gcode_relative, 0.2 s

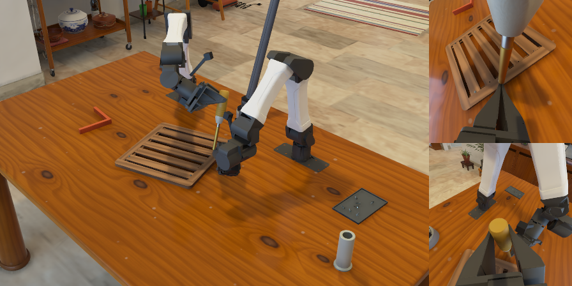R 259 122 239, -40 76 -51, 73 60 33, 31. L 326 149 72, 2 -73 -68, -84 36 -40, 1. Camera 1321 1198 1026, -58 -61 -54, -72 69 -2

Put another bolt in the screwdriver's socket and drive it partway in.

T1 G91 G1 X-0.4 Y-0.5 Z-2.7 A-0.3 B0.2 C0.0 S21.2
T2 G91 G1 X-0.1 Y0.0 Z-1.6 A0.2 B-0.3 C0.1 S0.0
